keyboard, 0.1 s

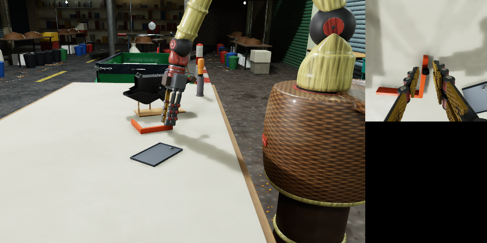R -53 354 1099, -17 98 -12, 57 0 -82, 31. Base. Camera 400, 0 31 95, 100 -1 0

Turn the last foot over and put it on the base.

> x4
